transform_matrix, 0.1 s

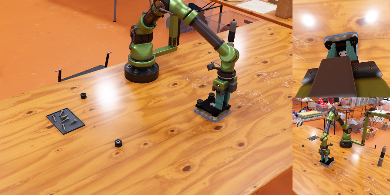R 464 67 55, 1 0 -100, 13 -99 1, 29. Camera 1199 -852 815, -68 50 -54, 59 81 1
matrix: 0.991 0.130 0.010 0.464 0.130 -0.991 -0.004 0.067 0.010 0.005 -1.000 0.055; gripper: 0.029

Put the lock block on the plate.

matrix: 0.991 0.130 0.006 0.463 0.130 -0.991 0.004 0.068 0.007 -0.003 -1.000 0.053; gripper: 0.000
